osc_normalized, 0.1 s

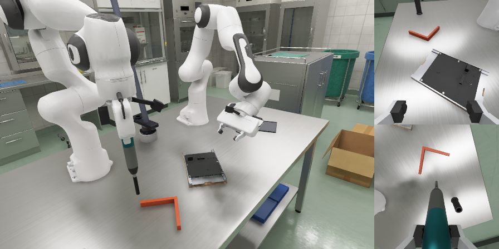R 477 -396 330, 0 0 -100, 90 -43 0, 31. L 491 69 150, -14 -81 -57, -98 18 0, 80. Camera 964 -656 585, -64 65 -41, 73 69 -5

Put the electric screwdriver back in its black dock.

[0.023, -0.135, 0.001, -0.003, 0.006, 0.045, 0.99, 0.000, 0.000, 0.000, 0.000, 0.000, 0.000, -0.99]
